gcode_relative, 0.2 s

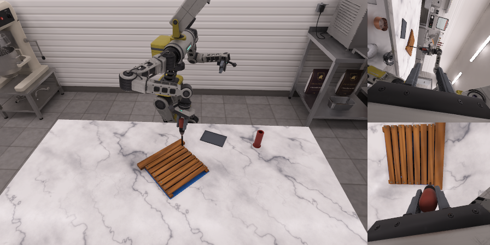R 220 -480 186, -7 -20 -98, -94 34 0, 32. L 309 142 238, 0 -100 1, 0 1 100, 40. Base. Camera 524 -1324 987, -25 72 -65, 95 32 -1

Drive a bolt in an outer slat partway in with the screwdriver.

T1 G91 G1 X0.0 Y0.0 Z0.0 A0.0 B0.0 C0.0 S0.0
